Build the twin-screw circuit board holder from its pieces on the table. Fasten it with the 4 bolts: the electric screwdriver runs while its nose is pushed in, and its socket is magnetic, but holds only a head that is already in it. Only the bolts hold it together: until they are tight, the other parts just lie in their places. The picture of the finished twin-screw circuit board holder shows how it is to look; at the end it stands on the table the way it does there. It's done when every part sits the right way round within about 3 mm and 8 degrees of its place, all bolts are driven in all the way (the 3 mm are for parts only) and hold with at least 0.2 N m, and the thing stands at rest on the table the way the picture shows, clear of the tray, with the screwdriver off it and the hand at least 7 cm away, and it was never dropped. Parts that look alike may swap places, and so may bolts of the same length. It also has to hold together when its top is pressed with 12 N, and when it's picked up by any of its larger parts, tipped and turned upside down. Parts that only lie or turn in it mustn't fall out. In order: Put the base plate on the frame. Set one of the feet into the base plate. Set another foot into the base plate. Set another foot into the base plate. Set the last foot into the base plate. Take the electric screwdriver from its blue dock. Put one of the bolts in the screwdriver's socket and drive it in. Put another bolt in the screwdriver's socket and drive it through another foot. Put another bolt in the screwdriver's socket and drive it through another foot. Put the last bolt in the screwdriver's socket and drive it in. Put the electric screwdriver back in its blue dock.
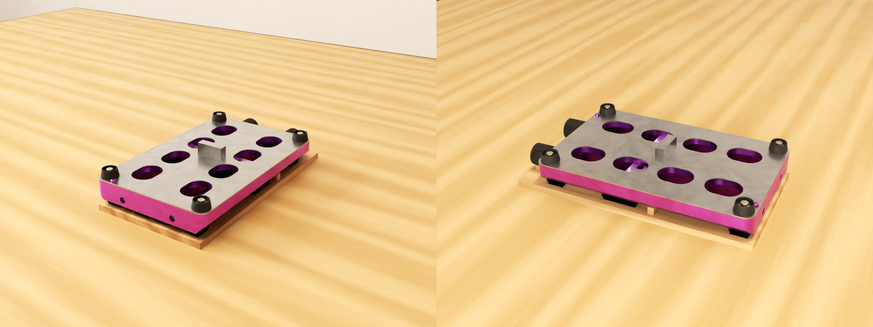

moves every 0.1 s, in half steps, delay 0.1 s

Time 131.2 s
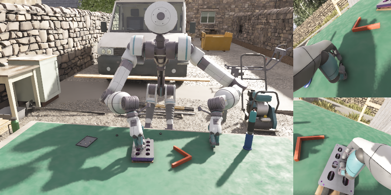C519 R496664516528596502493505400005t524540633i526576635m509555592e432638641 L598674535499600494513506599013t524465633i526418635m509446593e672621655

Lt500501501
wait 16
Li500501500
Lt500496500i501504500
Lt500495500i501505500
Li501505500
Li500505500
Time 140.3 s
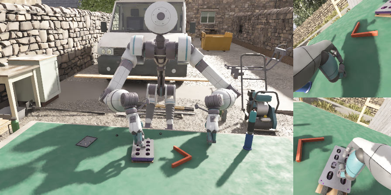C519 R495658518528596502493504400016t524533633i525584636m509555592e430637641 L591668532499600494514506599002t524460633i527429636m509446589e662632653

R456480543496484505500 L413458465503504499500
R451486550495482507500 L408460461503504499500
R451488552493482506500 L405462458501504498500
R451490550493480506500 L406470454501506498500
R451492550495480509500 L404476455e423494433
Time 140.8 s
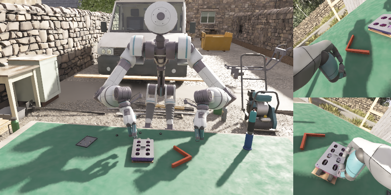C519 R484653528523597501505500400016t524533633i525584636m509555592e418637650 L570658523500600497517503599002t524460633i527429636m509446589e645634636

R451498550495480509500 L404482453500506500500
R451502550495482509500 L404488455500506500500
R451506552496484509500 L403492457500506500500
R451504552496484509500e443482549 L403494457500506500500
R452508553496484509500 L404498455
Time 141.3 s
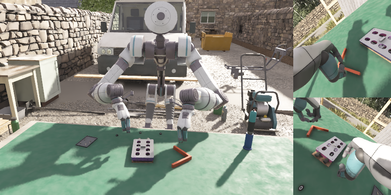C519 R472653541514599498521495402016t524533633i525584636m509555592e404635662 L546654512500600498522502598002t524460633i527429636m509446589e625633620

R453508551496486509500 L402502453497506501500
R454512549496488509500 L400508454
R454516549496488509500 L405516456495506502500e420484468
R459518547499490508500 L412524461
R463516542500492506500 L428528464495504502500
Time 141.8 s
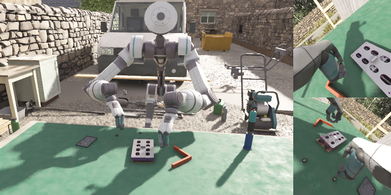C519 R461655552507600496532494406016t524533633i525584636m509555592e391630676 L524654501500600498526502597002t524460633i527429635m509446589e603629610

R473516533500494504500 L443534474
R476512523 L465532480496502500500
R486508514499498502500 L479522488
R493504508 L491514495
hold
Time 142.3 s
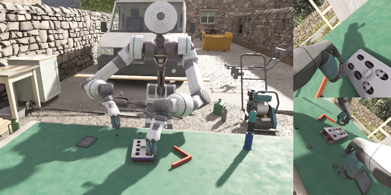C519 R453659561502600495537495407016t524533633i525584636m509555592e385627685 L509661494499600496529504596002t524460633i527429635m509446589e591628607

R499502502 L500502500
R500502500
hold
hold
hold
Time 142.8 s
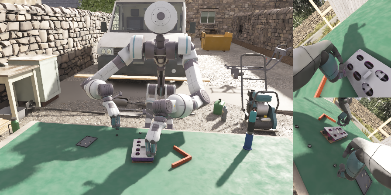C519 R453659562502600495538494408016t524533633i525584636m509555592e385627685 L508663494499600495528505596002t524460633i527429635m509446589e591628607

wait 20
L500502500
L500506500
L500510500
L500510500
L500510500
L499510502
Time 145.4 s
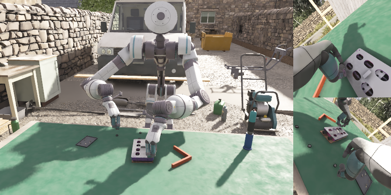C519 R453659562502600495538494408016t524533633i525584636m509555592e385627685 L508664494499600495528505596002t524460633i527429635m509446589e590629607

L499508502
L498506499
hold
L498504499
hold
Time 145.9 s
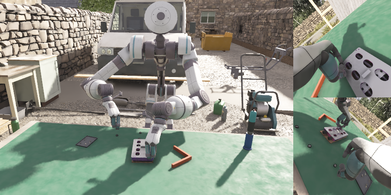C519 R453659562502600495538494408016t524533633i525584636m509555592e385627685 L508666494499600495528505596002t524460633i527429635m509446589e590629608

hold
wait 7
Lt500499500i500501500
Lt500501500i500499500
hold
Lt500502500i500498500
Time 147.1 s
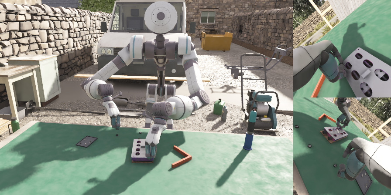C519 R453659562502600495538494408016t524533633i525584636m509555592e385627685 L508666494499600495528505596002t524460633i527429636m509446589e590629608

Lt500504500i499493500m500500502
Lt500502500i499494500
Lt501500500m500500503
Lt500498500
hold
hold
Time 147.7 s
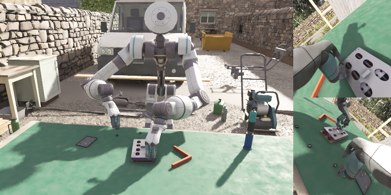C519 R453659562502600495538494408016t524533633i525584636m509555592e385627685 L508666494499600495528505596007t524462633i526422636m509446592e590629608

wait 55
Rt500501500i500499500
R502506501t500502499i500498499
R504514501t501500500i500499500
R505526504t501500500
R505534504
R506538502
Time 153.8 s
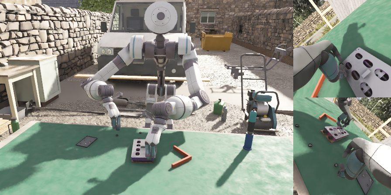C519 R453662562502600495538495408014t524534633i526583635m509555592e386628686 L508666494499600495528505596007t524461633i526422636m509446592e590629608

R506538502500500500500
R506532502
R504526501
R502516501
R500510500
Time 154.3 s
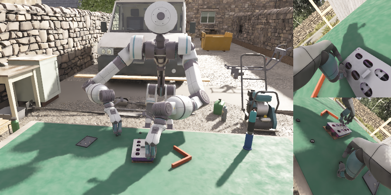C519 R455670563502600495538495408014t525534633i526583636m509555592e388631688 L508666494499600495528505596007t524461633i526422636m509446592e590629608

R500504500
hold
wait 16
R500504500
R500506500
R502508501
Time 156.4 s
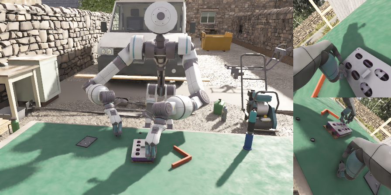C519 R455671563502600495538495408014t525534633i526583636m509555592e388632688 L508666494499600495528505596007t524461633i526422636m509446592e590629608

R503506499
hold
R500504500
R500504500
R500506500
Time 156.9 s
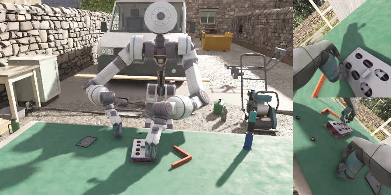C519 R455673562502600495538495408014t525534633i526583636m509555592e388632688 L508666494499600495528505596007t524461633i526422636m509446592e590629608

hold
R498504499
R500500500t499500500
R500500500
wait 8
Rt500500501
hold
hold
Rt501500500
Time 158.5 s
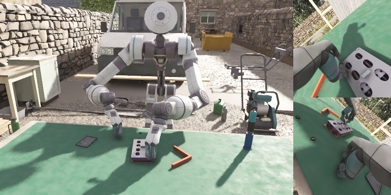C519 R455673562502600495538495408014t524534633i526583636m509555592e388632688 L508666494499600495528505596007t524461633i526422636m509446592e590629608

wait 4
Ri500499500
Rt500503500i501495500
Rt500504500i501495500
Ri501495500
Ri501495500
Rt499502500i500495500
Ri500495500
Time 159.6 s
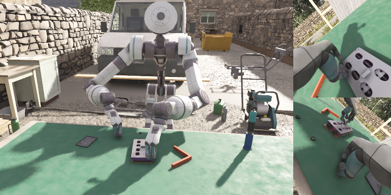C519 R455674562502600495538495408006t525538633i527575636m509555592e388632688 L508666494499600495528505596007t524461633i526422636m509446592e590629608

Rt500503500i500495500
R498500499t500504500i501495500
Rt500504500i500495500
R498502499t500501499i500499499
Rm500500498
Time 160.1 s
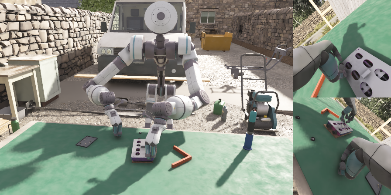C519 R455673562502600495538495408002t524540634i527570637m509555592e388632688 L508666494499600495528505596007t524461633i526422636m509446592e590629608

hold
R500502500m500500498
hold
Rm500500499
hold
hold
R500502500
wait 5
Re518522504
hold
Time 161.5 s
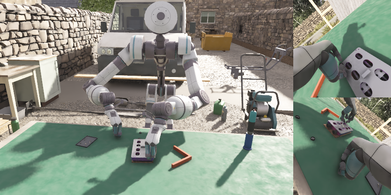C519 R455674562502600495538495408002t524540633i527571636m509555590e388632688 L508666494499600495528505596007t524461633i526422636m509446592e590629608

hold
hold
R500502500
hold
hold
hold
hold
hold
hold
hold
hold
Rt501501500
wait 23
R501498498 L500496500t500503500i500497500
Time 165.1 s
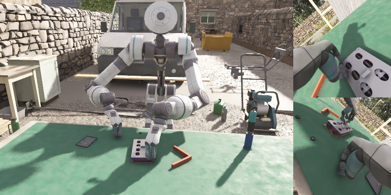C519 R455674562502600495538495408002t524540633i527571635m509555590e391635689 L508666494499600495528505596007t524461633i526422636m509446592e590629608

R503490493 L500486500t500506500i499494499
R506478483 L502476505
R509464476 L506468519
R516458468500502500500 L510466536500502500500i500499500
R522454457 L513464550500504500500
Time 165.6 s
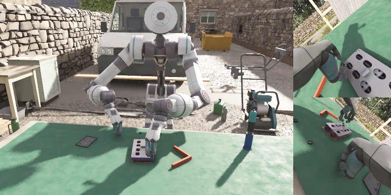C519 R456670560502600495538495408002t524540633i527571636m509555590e391635686 L508662495499600495528505596015t524467633i526416635m509446593e591629608

R528452442500504500500 L518468565500506500500
R532448427500508500500 L523472581500510500500
R536452415500510500500 L525480593500512500500e568524534
R541456408499512502500 L525486599503514499500
R541464407499514502500 L524494601503514499500
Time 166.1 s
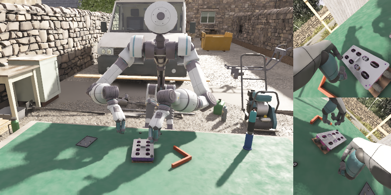C519 R463657542502600495533495406002t524540633i527571636m509555590e400635668 L513654515498600493535507593015t524467633i526416635m509446593e604635614

R542472405499516502500 L524498601502516501500
R540480404499518502500 L525502603504518501500
R542488405497520501500 L523502603504518500500
R542498405497522501500 L521506602504518500500e563510543
R542510405497524501500 L520512601504518500500
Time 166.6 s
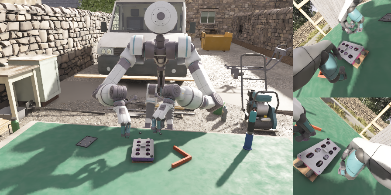C519 R474652518501600496518496402002t524540633i527571636m509555590e417632646 L519653540498600494548507587015t524467633i526416635m509446593e620640626

R539522408497524501500 L521514598504518500500
R537534418497522501500 L520520589504516500500
R530540432497520501500 L519520575502514501500
R522540448497514501500 L514520561502510501500
R511534466497508501500 L509516544502506501500
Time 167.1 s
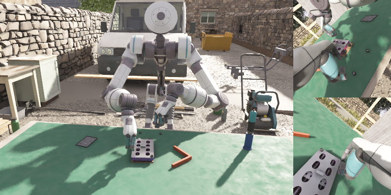C519 R483658498501600496500496400002t524540633i527571636m509555590e436629630 L524657562497600494559506580015t524467633i526416635m509446593e634643637

R503522480i500498500 L505512526
R499512491497502501500 L502508511503502499500
L500502504
hold
hold
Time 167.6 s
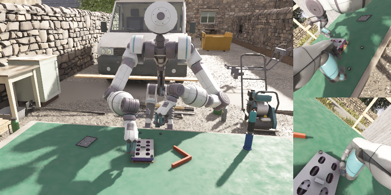C519 R484662494500600495497495400002t524540633i527570636m509555590e441628628 L525659567497600496561505579015t524467633i526416635m509446593e638644641

R500500500498500499500
hold
hold
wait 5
Ri501498499
hold
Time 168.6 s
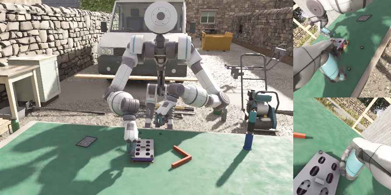C519 R484662494500600494497494400002t524540633i527570636m509555590e441629628 L525659567497600496561505579015t524467633i526416635m509446593e638643641

hold
Rt500501500
hold
hold
Rt500502499i500499499
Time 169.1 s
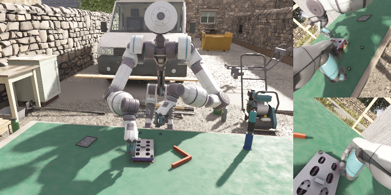C519 R484662494500600494497494400002t524540634i528570636m509555590e441629628 L525659567497600496561505579015t524467633i526416635m509446593e638643641

hold
hold
hold
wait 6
R500502500
R500504500
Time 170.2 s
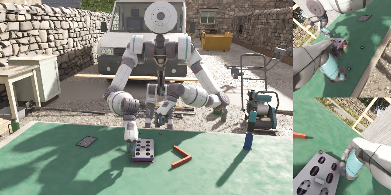C519 R484662494500600494497494400002t524540633i528570636m509555590e441629628 L525659567497600496561505579015t524467633i526416635m509446593e638643641

R500508500
R500512500e496498500
R500512500
R498510499
R500508500
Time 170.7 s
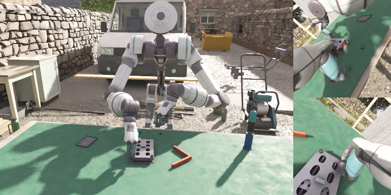C519 R484664494500600494498494400002t524540633i528570636m509555590e441629629 L525659567497600496561505579015t524467633i526416635m509446593e638643641

R499506502
R500504500
R498504499
hold
hold
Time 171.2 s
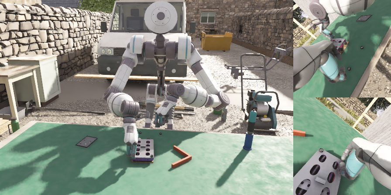C519 R483665494500600494497494400002t524540633i528570636m509555590e441629629 L525659567497600496561505579015t524467633i526416635m509446593e638643641

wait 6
Rt500501500
Rt500501500i500499500
Rt500499500i500501500
hold
Rt500498500i500502500
Rt500497500i499506500m500500501
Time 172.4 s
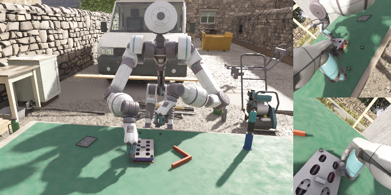C519 R483665494500600494497494400003t524540634i528571636m509555590e441629629 L525659567497600496561505579015t524467633i526416635m509446593e638643641

Rt500497500i499507500m500500502
Rt500499500m500500503
Rt500501500
Rt500502500
hold
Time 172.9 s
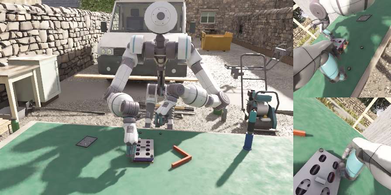C519 R483665494500600494497494400008t524538634i527578636m509555593e441629629 L525659567497600496561505579015t524467633i526416635m509446593e638643641

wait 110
L500502500t500499500i500501500
L499510502m500500499
L497520503m500500498
L496530505m500500498
L494536504m500500498
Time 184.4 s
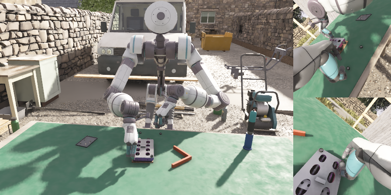C519 R483665494500600494497494400007t524539634i527578636m509555593e441629629 L525662567497600496561505579014t524466633i526417635m509446591e638644642

L494538504
L494536504m500500499
L497530501
L500524500t500499500e506502507
L502516501t500500501m500500503
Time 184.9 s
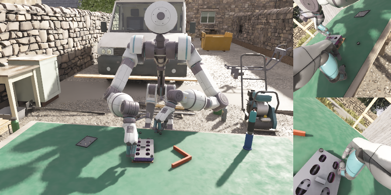C519 R483665494500600494497494400007t524539634i527578636m509555593e441629629 L523670568497600496561505579014t524466633i526417635m509446590e637647645

L502508501t500501500
Lt500501500
L500502500m500500501
hold
hold
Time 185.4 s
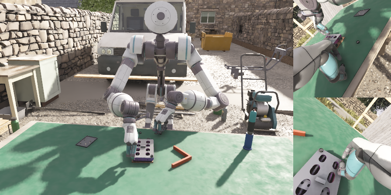C519 R483665494500600494497494400007t524539634i527578636m509555593e441629629 L524672568497600496561505579014t524466633i526417635m509446593e638647646

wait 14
L499504502
L499506502
L497506501
L498504499
L500504500
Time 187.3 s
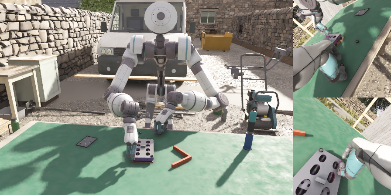C519 R483665494500600494497494400007t524539634i527578636m509555593e441629629 L523673568497600496561505579014t524466633i526417635m509446593e638647646

L500506500
hold
L500504500
L503504499
hold
